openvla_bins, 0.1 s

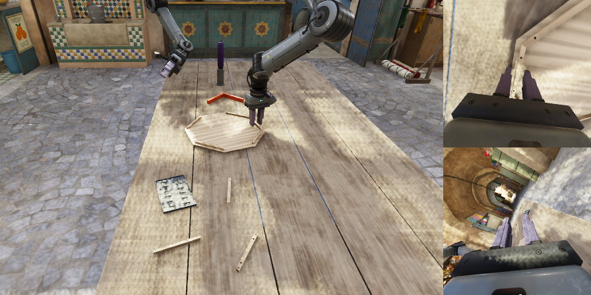R -248 -335 1286, -13 53 -84, -57 65 50, 26. L 146 -110 1238, -1 84 54, -93 19 -30, 26. Base. Camera 595, 1 -84 -54

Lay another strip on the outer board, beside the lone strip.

128 128 128 128 128 128 72 128 127 128 128 128 128 70 128 128 128
